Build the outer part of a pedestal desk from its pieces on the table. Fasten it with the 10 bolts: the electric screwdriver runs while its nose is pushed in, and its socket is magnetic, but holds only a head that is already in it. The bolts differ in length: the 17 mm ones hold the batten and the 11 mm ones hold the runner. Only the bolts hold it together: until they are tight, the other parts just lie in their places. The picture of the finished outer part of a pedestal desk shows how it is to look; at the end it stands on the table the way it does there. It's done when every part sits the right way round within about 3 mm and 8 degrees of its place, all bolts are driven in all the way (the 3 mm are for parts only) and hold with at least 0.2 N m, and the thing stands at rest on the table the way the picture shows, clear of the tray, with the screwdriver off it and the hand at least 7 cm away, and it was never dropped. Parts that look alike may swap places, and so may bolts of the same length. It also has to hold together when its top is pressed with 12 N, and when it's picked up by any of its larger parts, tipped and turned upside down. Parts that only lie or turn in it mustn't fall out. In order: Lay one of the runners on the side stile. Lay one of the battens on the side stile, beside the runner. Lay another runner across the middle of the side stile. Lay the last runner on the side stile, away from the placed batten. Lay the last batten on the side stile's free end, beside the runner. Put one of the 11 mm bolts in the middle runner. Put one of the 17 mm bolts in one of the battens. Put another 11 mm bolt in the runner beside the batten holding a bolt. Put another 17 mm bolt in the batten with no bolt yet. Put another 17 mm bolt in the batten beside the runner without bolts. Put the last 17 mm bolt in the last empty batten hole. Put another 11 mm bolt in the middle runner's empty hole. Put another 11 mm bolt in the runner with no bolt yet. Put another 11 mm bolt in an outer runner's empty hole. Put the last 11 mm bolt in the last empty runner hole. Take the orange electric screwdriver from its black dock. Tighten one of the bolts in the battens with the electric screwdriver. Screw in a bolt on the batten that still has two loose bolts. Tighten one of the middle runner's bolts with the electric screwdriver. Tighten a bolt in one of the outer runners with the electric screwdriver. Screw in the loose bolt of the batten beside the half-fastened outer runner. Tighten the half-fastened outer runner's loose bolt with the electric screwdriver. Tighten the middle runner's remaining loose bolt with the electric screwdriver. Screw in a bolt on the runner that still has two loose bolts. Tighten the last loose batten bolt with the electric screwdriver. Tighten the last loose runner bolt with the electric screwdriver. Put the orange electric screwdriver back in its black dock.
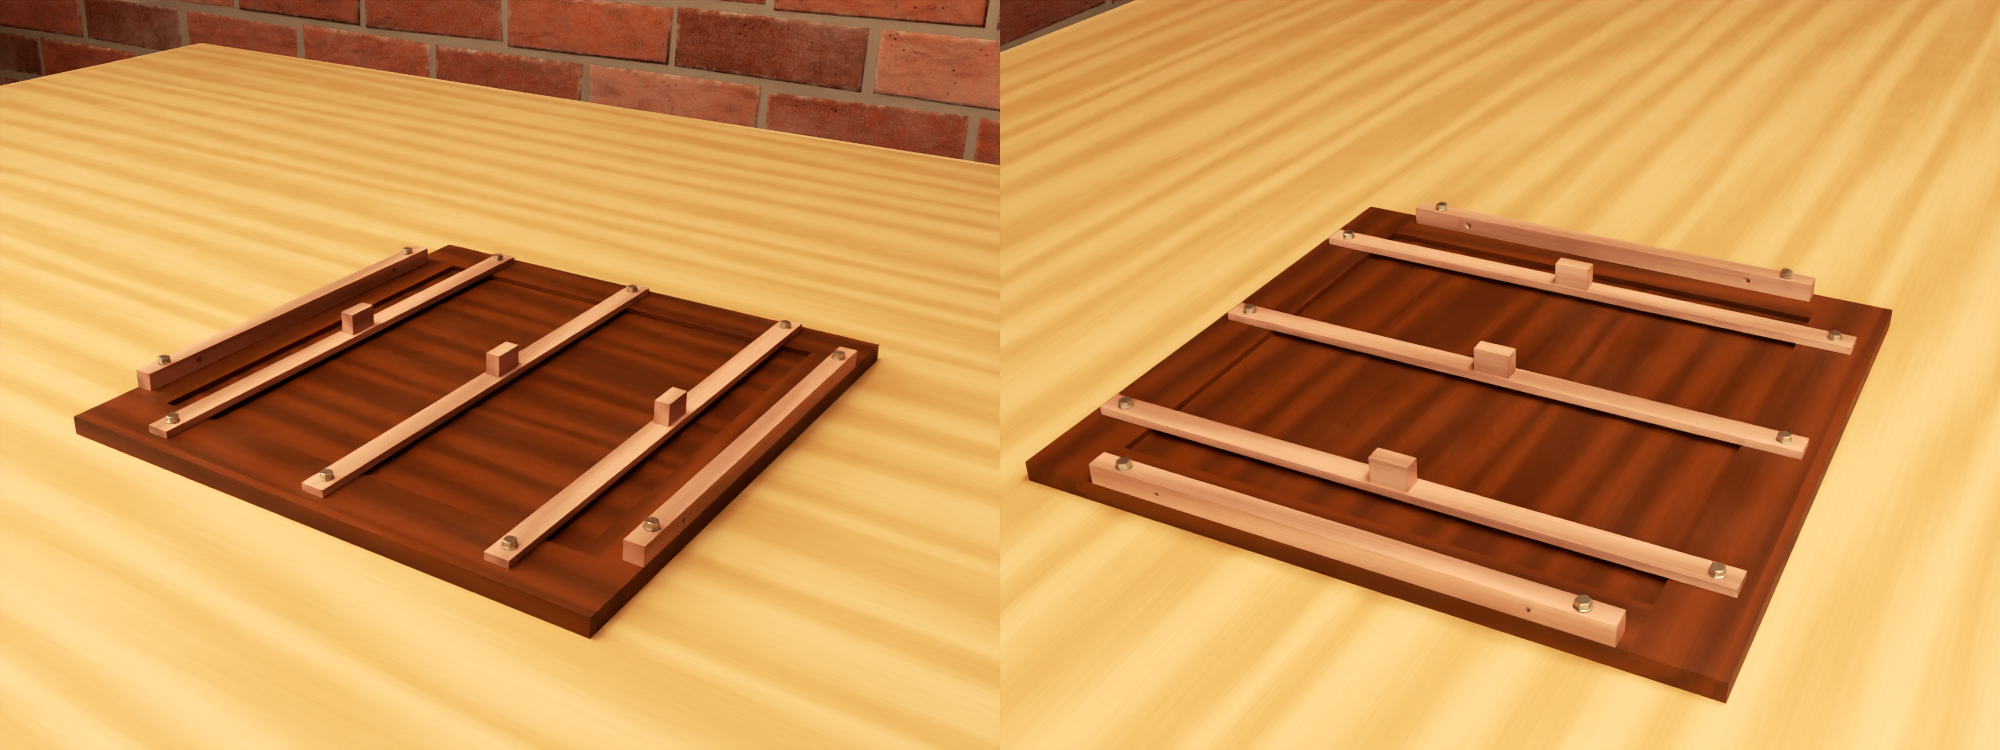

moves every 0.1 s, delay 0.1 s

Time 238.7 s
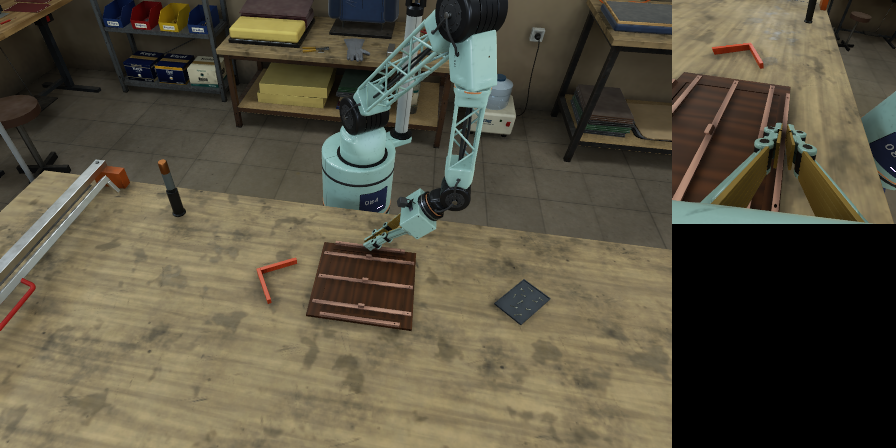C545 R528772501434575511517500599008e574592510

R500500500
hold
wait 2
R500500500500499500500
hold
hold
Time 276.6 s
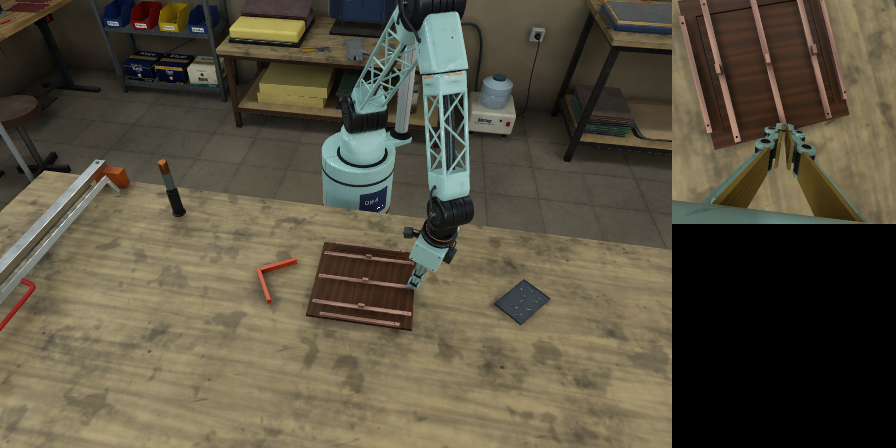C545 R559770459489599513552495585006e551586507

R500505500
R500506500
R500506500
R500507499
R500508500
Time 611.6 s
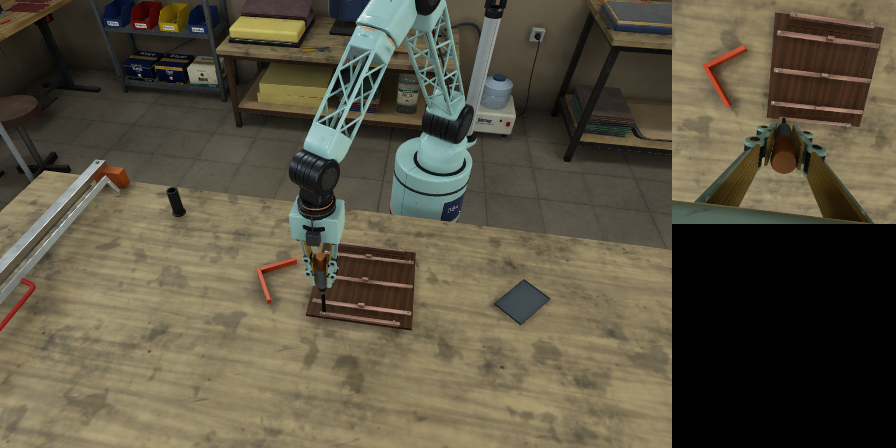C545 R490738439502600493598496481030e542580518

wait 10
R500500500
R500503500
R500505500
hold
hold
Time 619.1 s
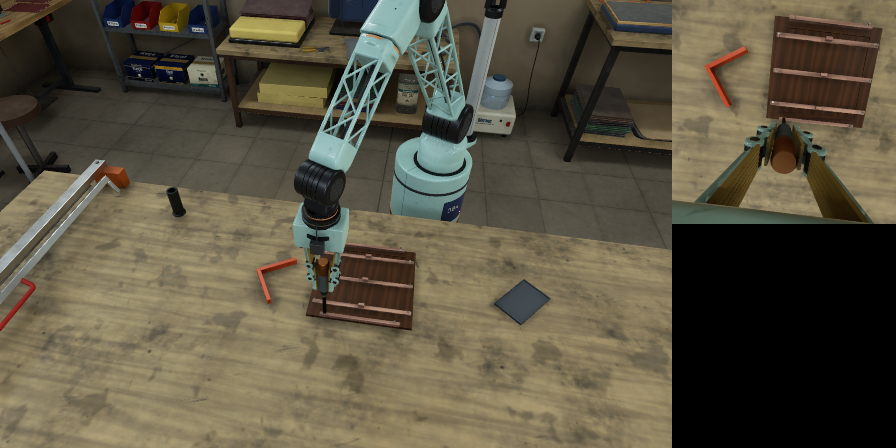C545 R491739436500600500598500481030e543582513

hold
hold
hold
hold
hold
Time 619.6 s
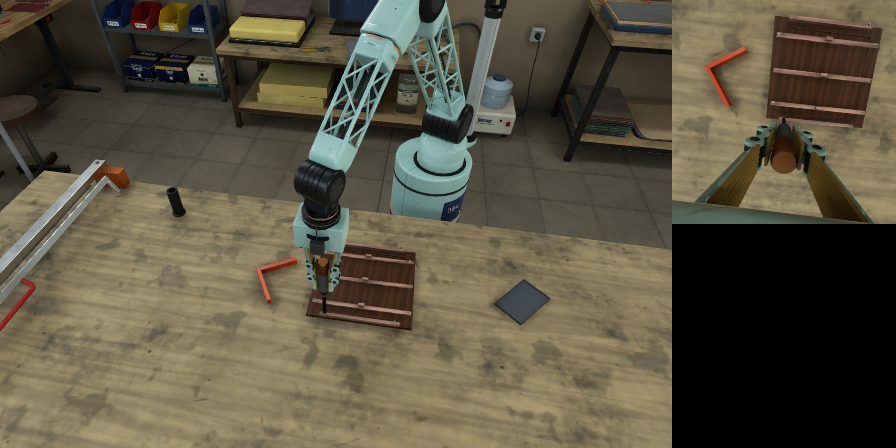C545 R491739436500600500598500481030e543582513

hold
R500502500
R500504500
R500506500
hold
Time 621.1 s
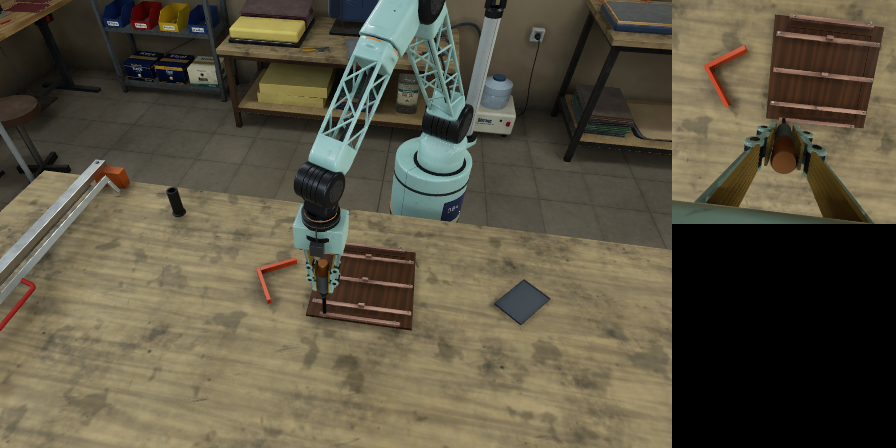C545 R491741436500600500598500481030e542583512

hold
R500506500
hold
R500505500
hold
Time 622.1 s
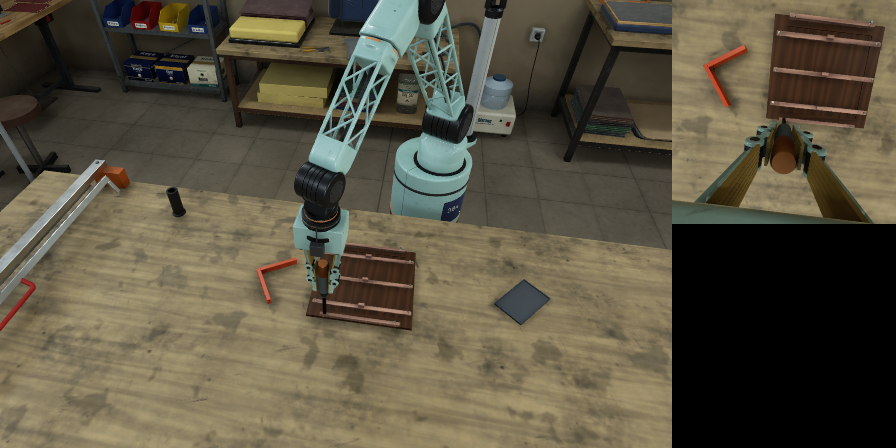C545 R491741436500600499598500481030e542583512

hold
hold
hold
R500505500
hold
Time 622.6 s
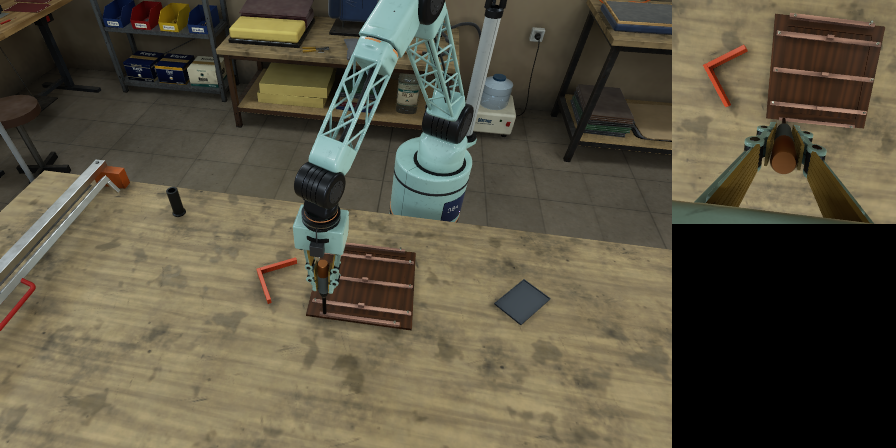C545 R491741436500600500598500481030e542583512

hold
R501506501
hold
hold
R500505500501500499500
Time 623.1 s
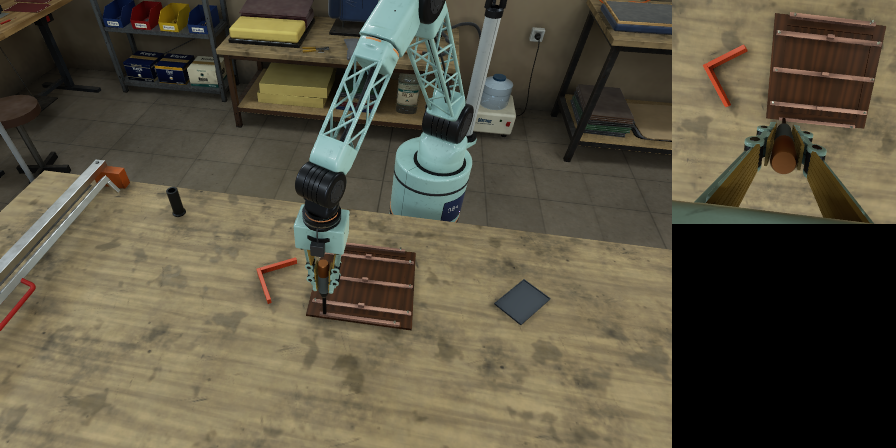C545 R491741436499600499598500481030e542583512

hold
R500506500
hold
hold
hold
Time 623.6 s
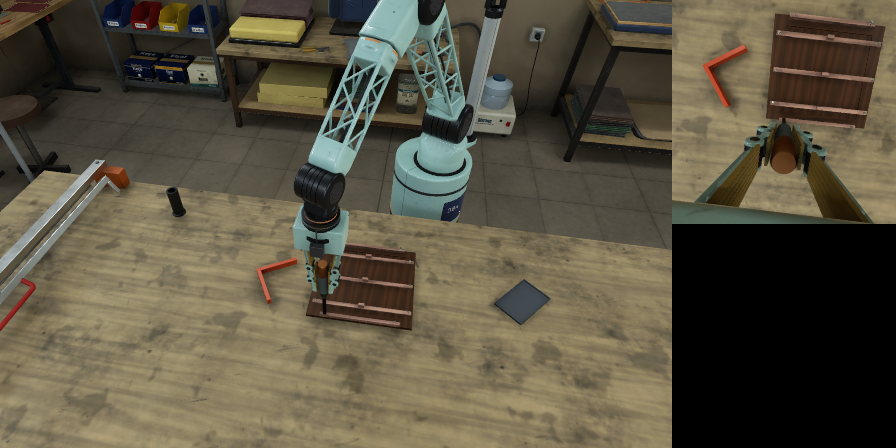C545 R491742436500600500598500481030e542583512

hold
hold
hold
hold
hold
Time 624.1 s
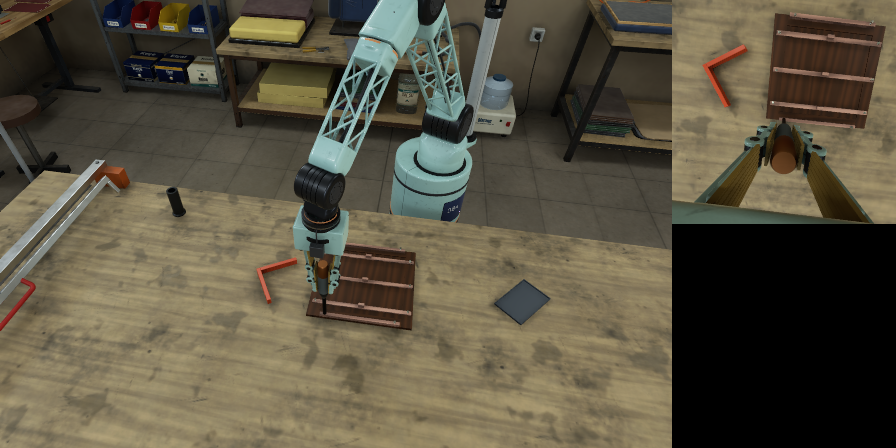C545 R491742436500600500598500481030e542583512

R501504501
hold
hold
R500505500
hold
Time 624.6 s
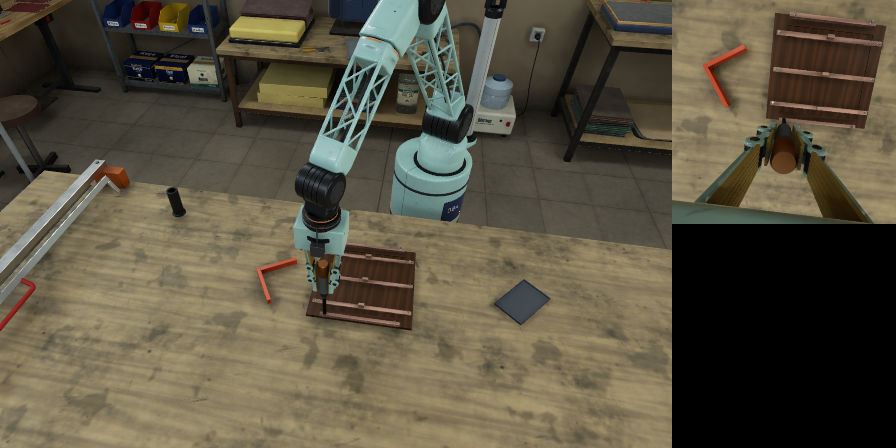C545 R491742436500600499598500481030e542583512

hold
hold
hold
R500505500
hold
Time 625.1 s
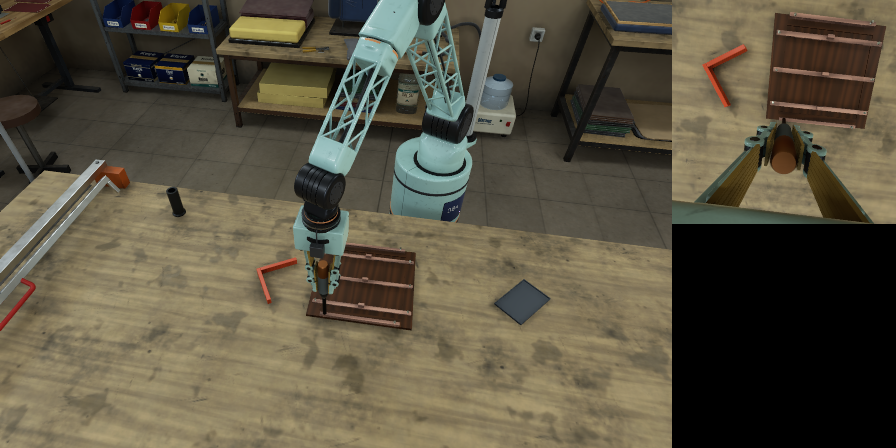C545 R491742436500600500598500481030e542583512

hold
R501506501
hold
hold
hold
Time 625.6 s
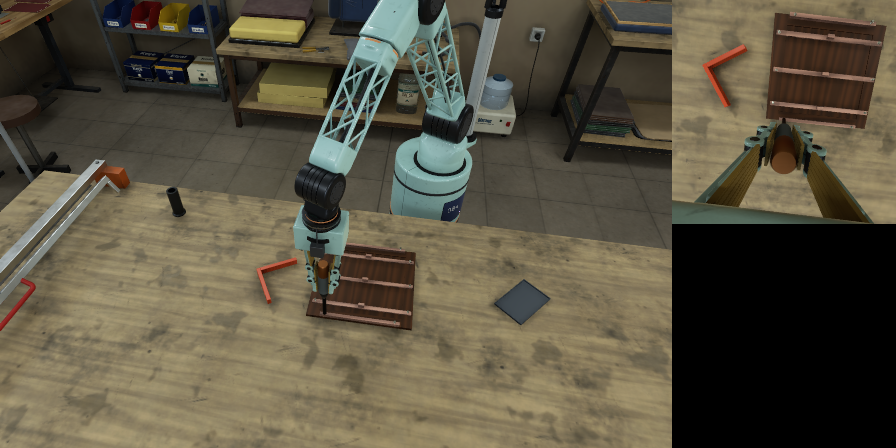C545 R491742436500600499598500481030e542583512

R500504500
R500501501
R502498500501500500500
R506498500501500504500
R511500499502500507500
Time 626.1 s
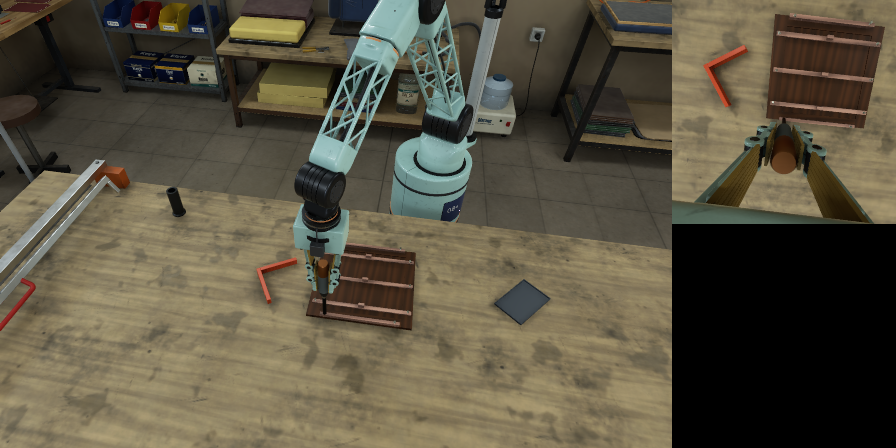C545 R492741436497600500598503481030e544582512

R514500497502500508500
R514502497503500507500
R513502497503500507500
R513502499503500508500
R513503498503500507500
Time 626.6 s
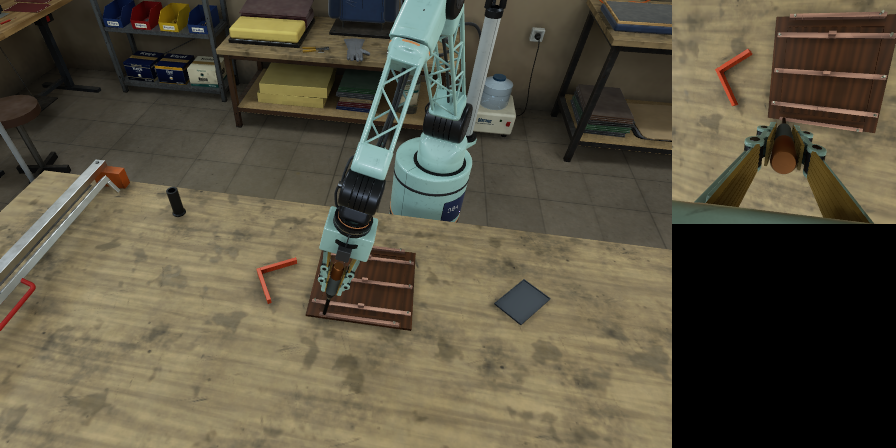C545 R499742435477597503595523481030e556579510

R513503498503500507500
R513504497503500507500
R512504498503500507500
R510503498502501505500
R508502499502501504500
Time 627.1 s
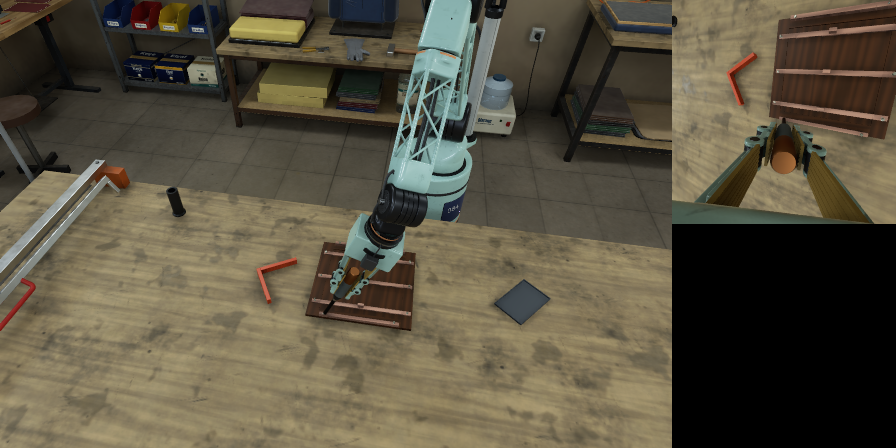C545 R504743433462592506591538482030e564580505

R506498499
R503495498
R501495499
hold
R500499500
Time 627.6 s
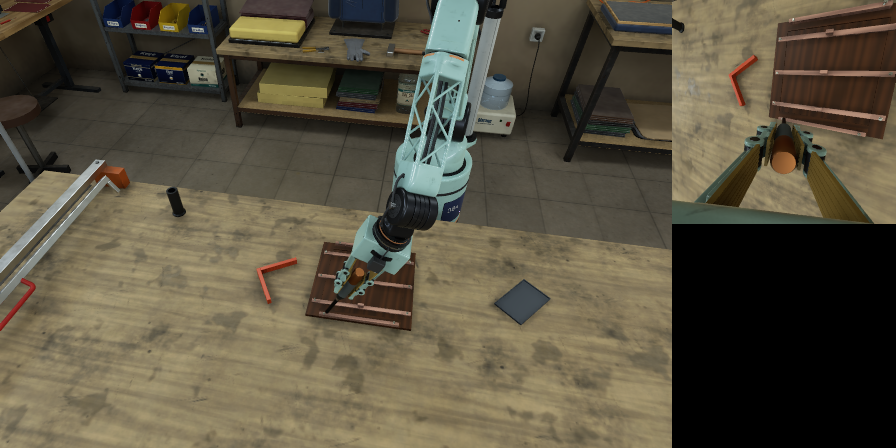C545 R506742433461592508590540482030e566581504

hold
hold
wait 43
R500494500
R500488501500500499500
R495479505502500496500
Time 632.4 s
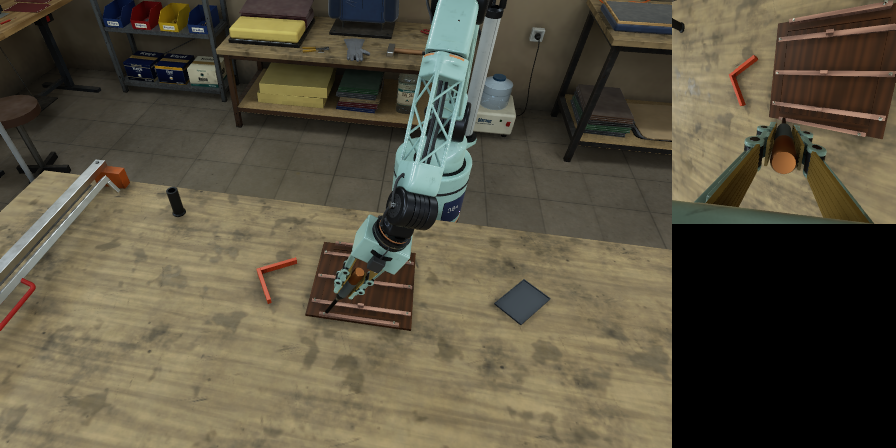C545 R506741433460591508590540482030e567580505

R489472509504500492500
R480474520507501487500
R473480531509502484500
R468492537510503483500
R469499539510504484500
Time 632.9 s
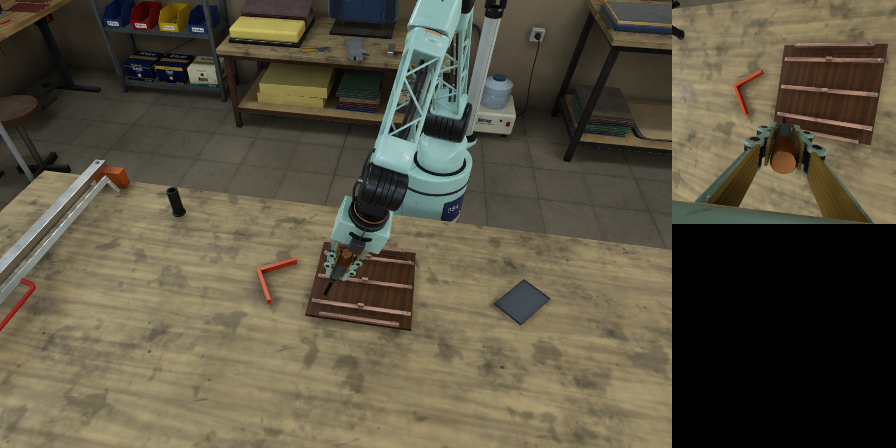C545 R499730441476596516595526485030e559577512

R472510534510504486500
R477518527509503488500
R486521517507502492500
R494517509
R499508504501500500500
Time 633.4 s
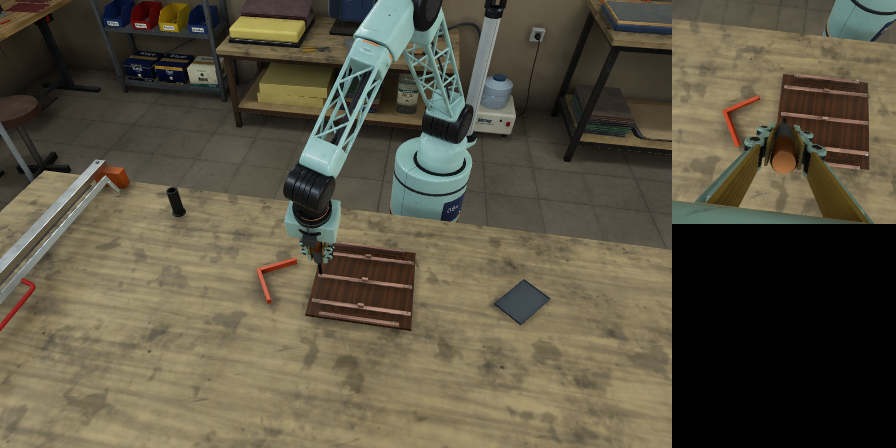C545 R486736457503595532598503481030e538588508

hold
hold
hold
hold
hold
hold
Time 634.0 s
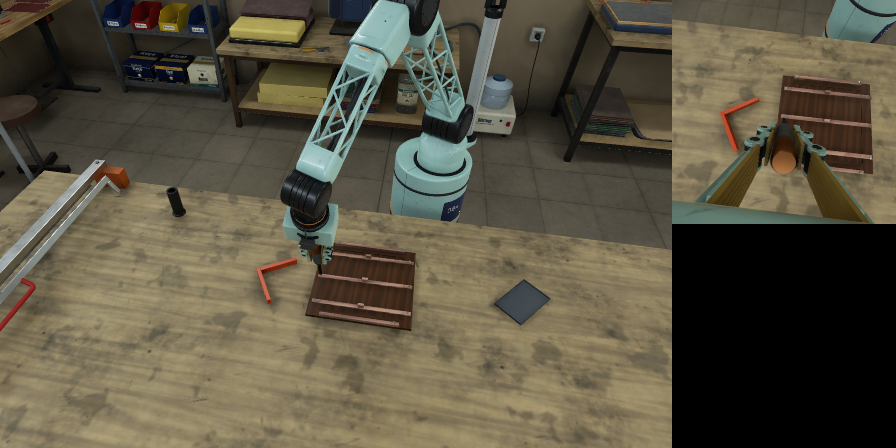C545 R486738457503595532598503481030e538588508

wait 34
R500500500
R500501501
R501503502
R501505503
R501507504
R500507504
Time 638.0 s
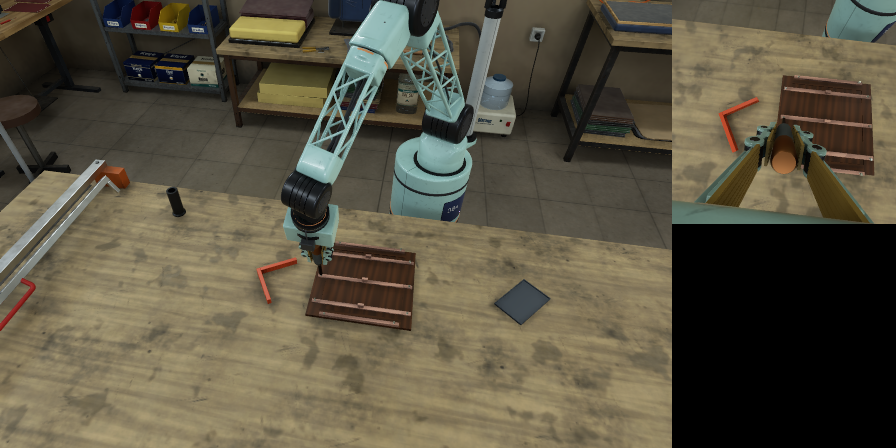C545 R486739458503595532598504481030e537588508

R500506503
R501504501
R501502501
hold
R500500500
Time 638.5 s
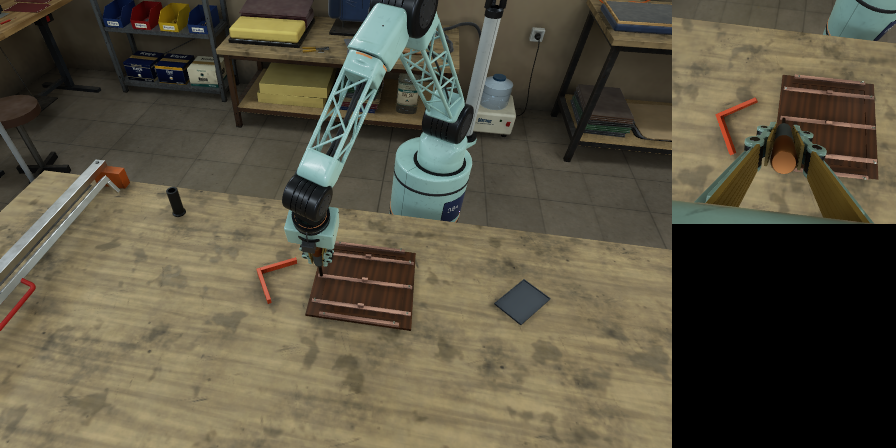C545 R486743460503595532598504481030e537588508

hold
hold
R500499500
hold
hold
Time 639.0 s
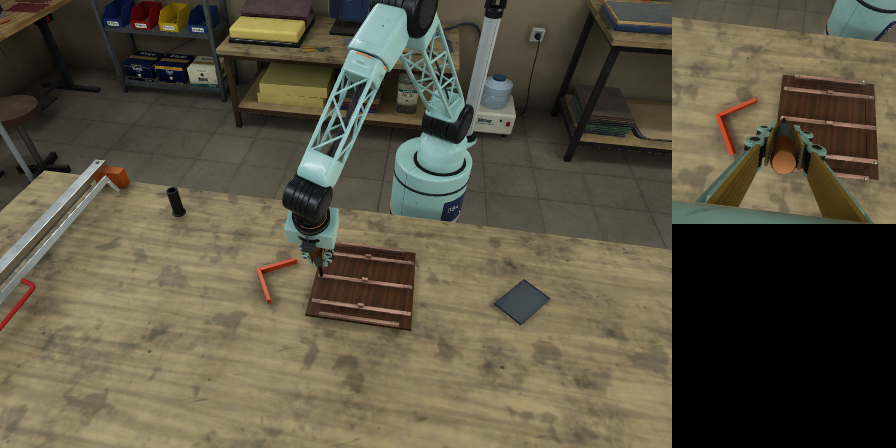C545 R486743460503595532598504481030e537588508

hold
hold
hold
hold
hold
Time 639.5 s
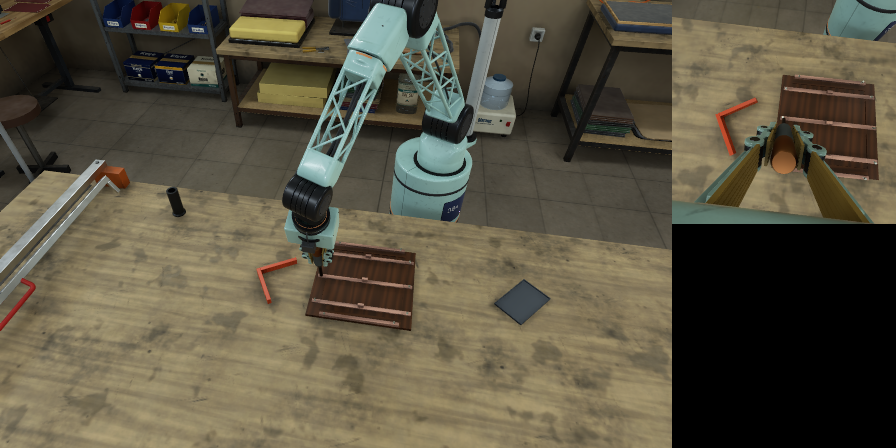C545 R486743460503595532598503481030e537588508

hold
hold
hold
hold
R499499500
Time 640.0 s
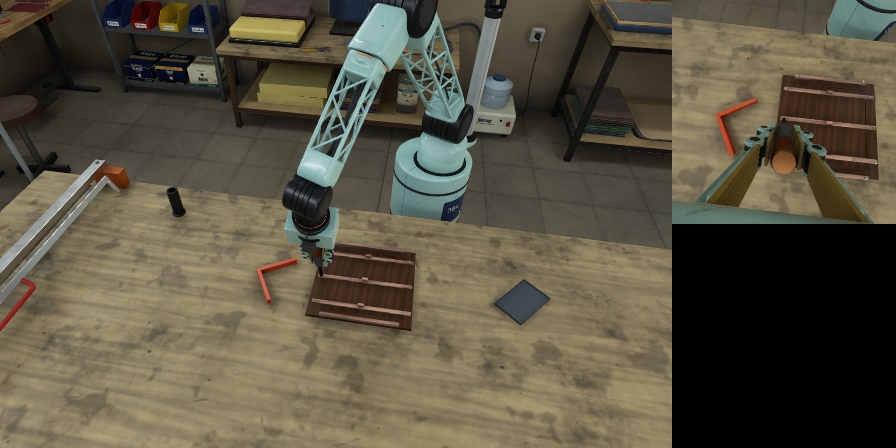C545 R486743460503595532598503481030e537588508

R498498500500500499500
hold
hold
hold
hold
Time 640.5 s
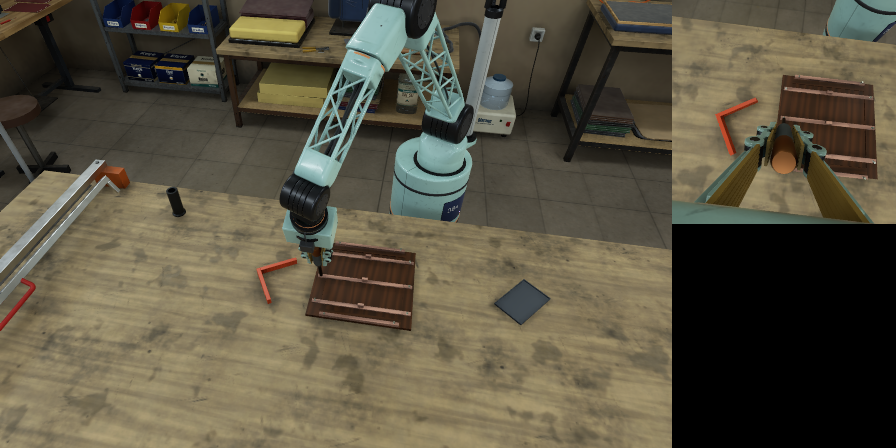C545 R486742460504595532598503481030e536589508

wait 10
R500502501
R500504502
R500504502
R500503501
R500502500
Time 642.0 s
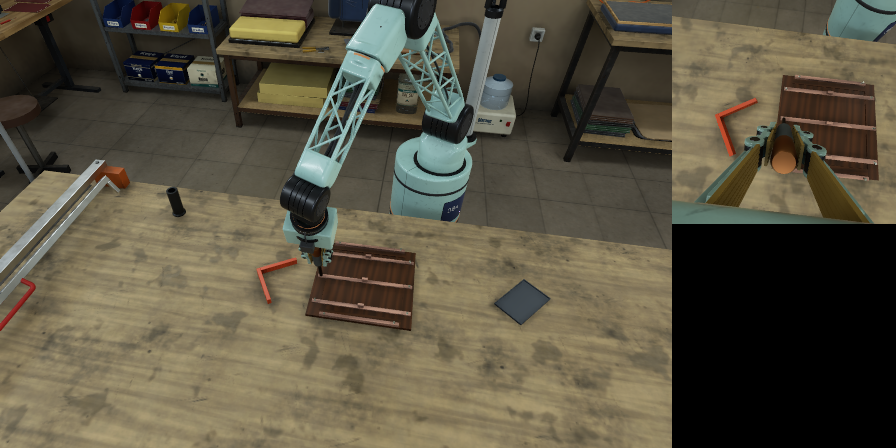C545 R486743460504595532598503481030e536589508

R500500500
R500500500
hold
hold
hold
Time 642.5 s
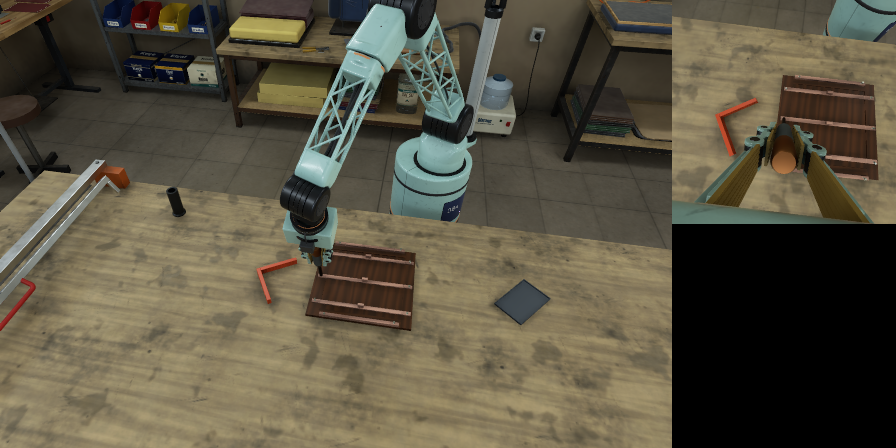C545 R486743460504595532598503481030e536589507

hold
hold
hold
R500500500
R500498500
hold
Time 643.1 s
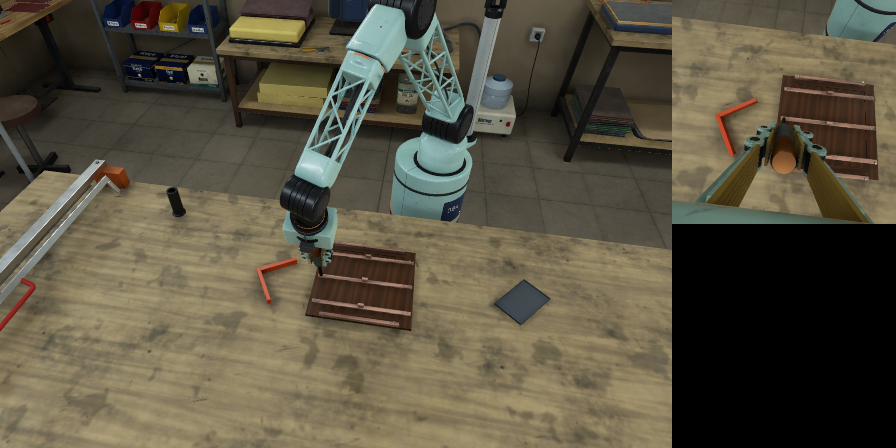C545 R486743460504595532598503481030e536589508

R501497499
hold
hold
hold
R500499500
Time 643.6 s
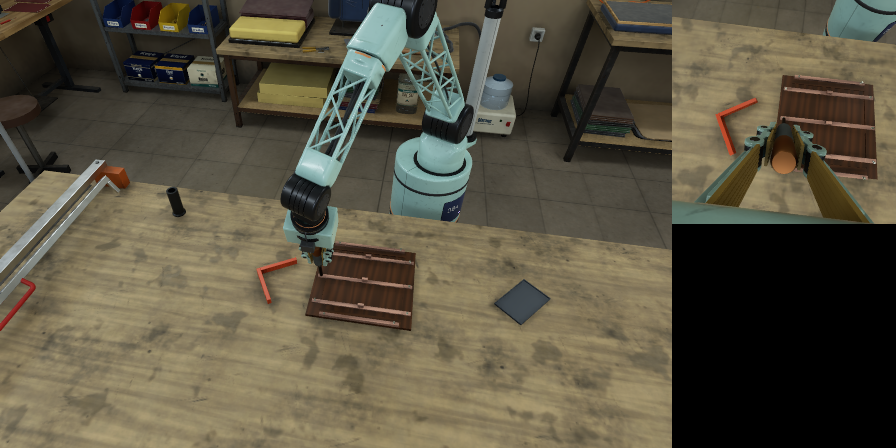C545 R486742460503595532598503481030e536589508

hold
hold
hold
hold
hold
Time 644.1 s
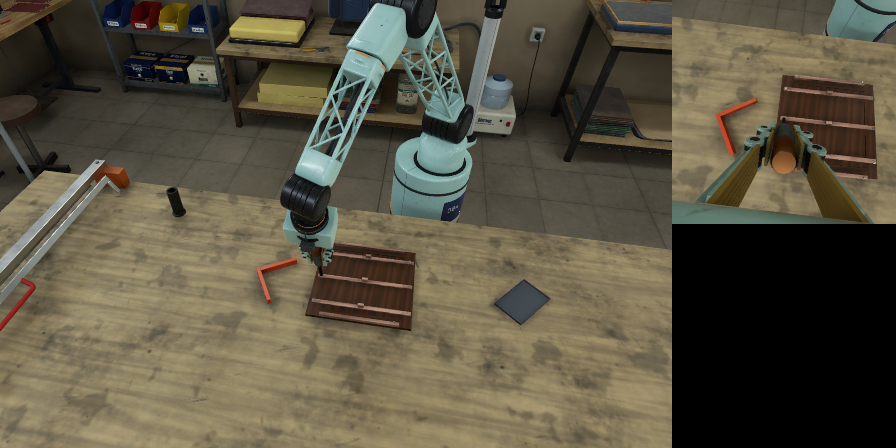C545 R486742460504595532598503481030e536589508

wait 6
R500497499
R499494499
R499492497
R498490494
R498491494
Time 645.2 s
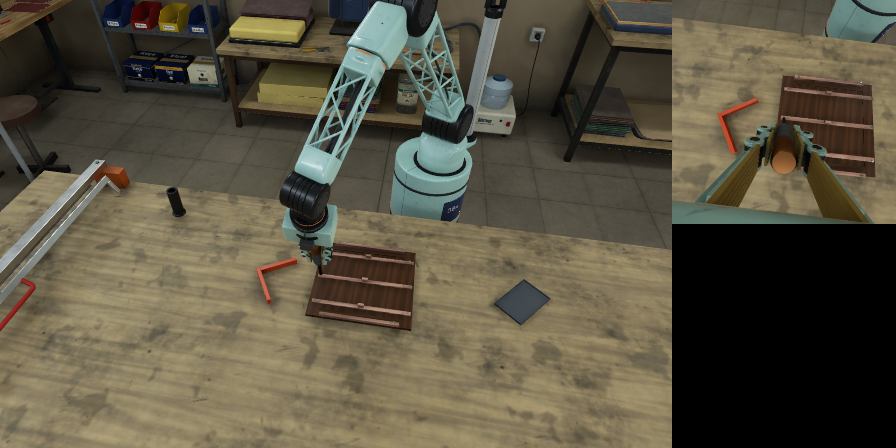C545 R486739458503595532598503481030e537588508

hold
hold
hold
R500499500
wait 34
R500497500
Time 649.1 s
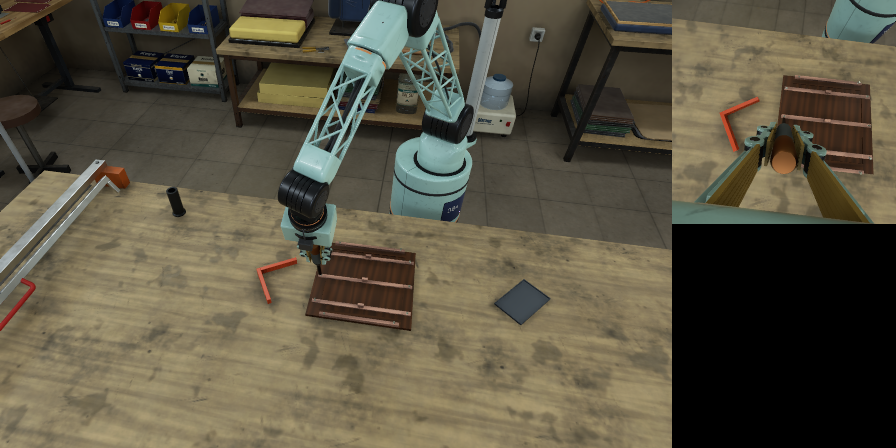C545 R485738458504595532598503481030e537588508

R500494501499500500500
R501492505496500501500
R502491511492500501500
R503490518487500501500
R503491523484501501500
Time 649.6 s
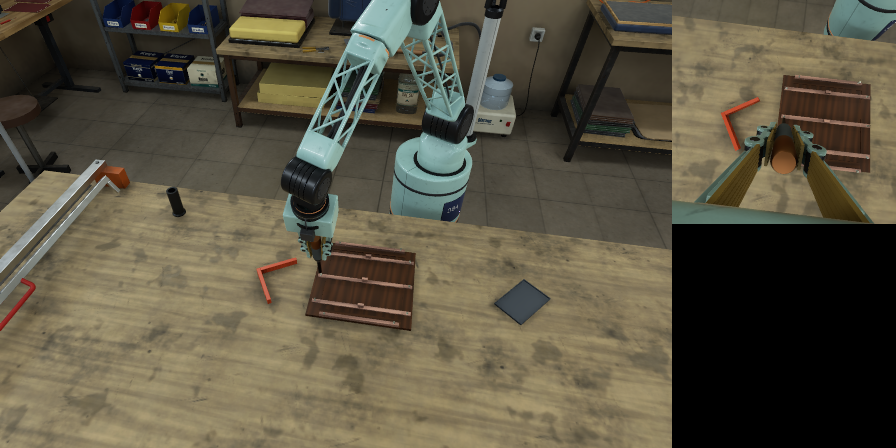C545 R486735462502598521598502481030e540580518

R503495525484501501500
R502499523486500501500
R501502516491500500500
R501503508496500500500
R500504502499500500500
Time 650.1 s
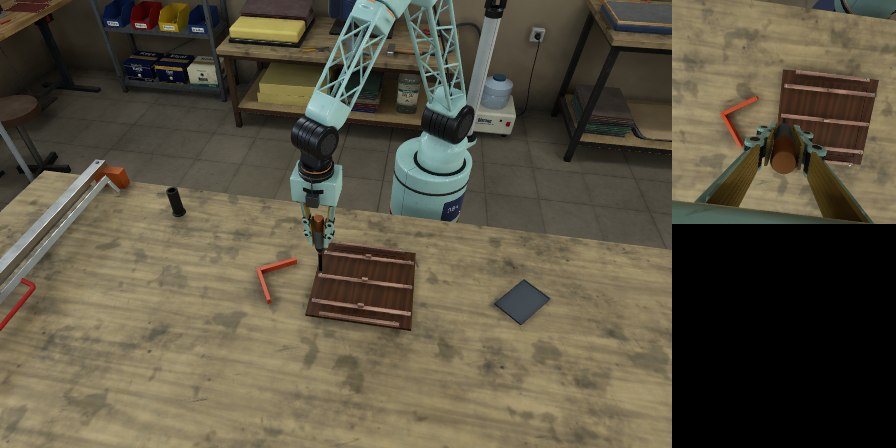C545 R487735471500600499598500480030e545570535

hold
hold
hold
hold
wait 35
R501501501
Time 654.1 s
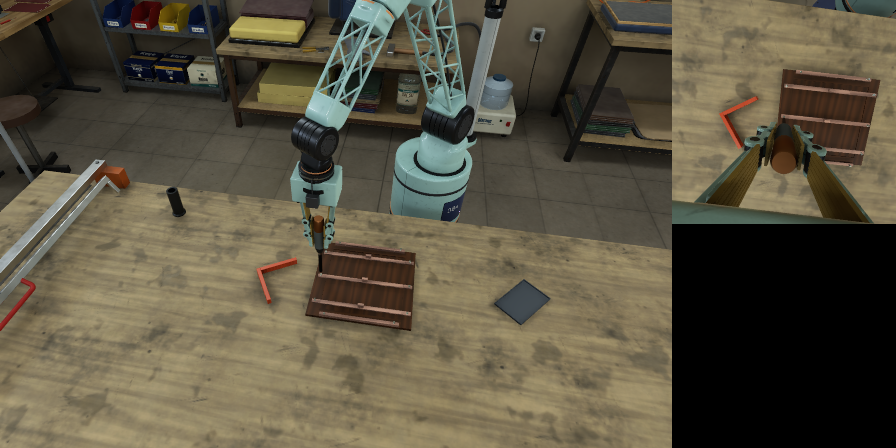C545 R487736472500600499598500480030e544570536

R501504502
R501506502
R501506501
R501506500
R500505500
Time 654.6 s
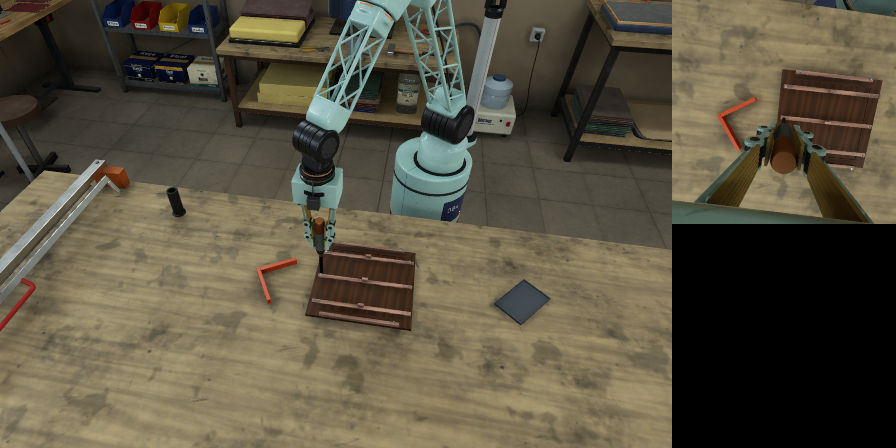C545 R487739472500600499598500480030e543571535

R500503500
hold
R500500500
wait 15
R499499501
R498499501500500499500
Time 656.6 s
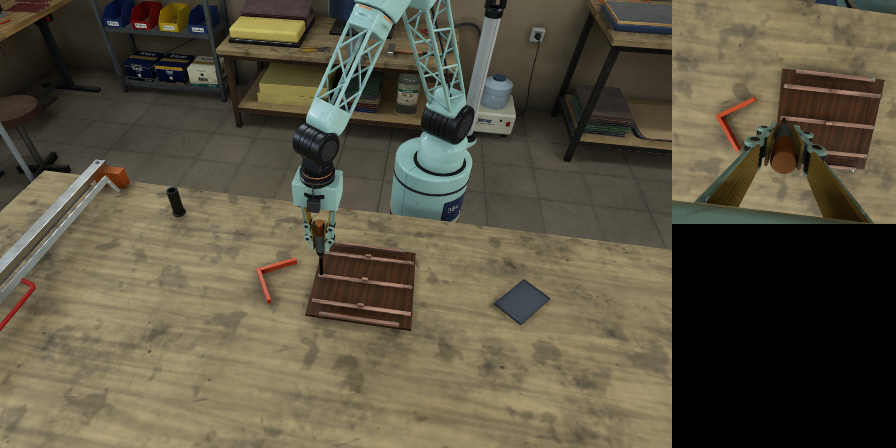C545 R487740472500600499598500480030e543571534

hold
hold
hold
hold
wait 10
R500501500
